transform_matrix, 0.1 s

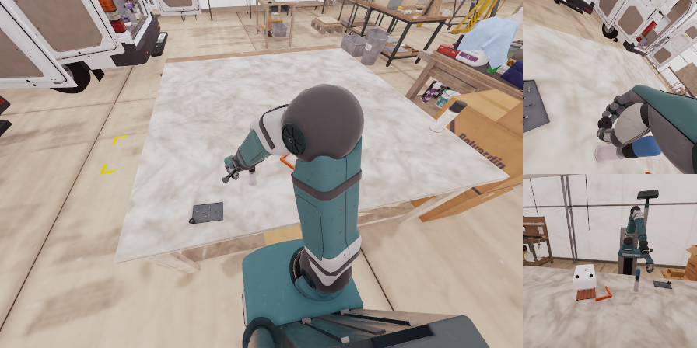R 486 204 173, 0 0 -100, 91 41 0, 19, tips 16 31 124, 24 65 125, 7 65 125. Base. Camera 12 161 801, 59 -10 -80, -17 -99 0
matrix: -0.407 0.913 0.001 0.486 0.913 0.407 -0.004 0.204 -0.004 -0.001 -1.000 0.173; gripper: 0.019; thumb: 0.016 0.031 0.124; index: 0.024 0.065 0.125; middle: 0.007 0.065 0.125
base: 0.000 0.000 0.000

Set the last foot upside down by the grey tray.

matrix: -0.470 0.883 0.001 0.469 0.883 0.470 -0.004 0.235 -0.004 -0.001 -1.000 0.134; gripper: 0.004; thumb: 0.016 0.036 0.123; index: 0.024 0.062 0.124; middle: 0.006 0.063 0.125
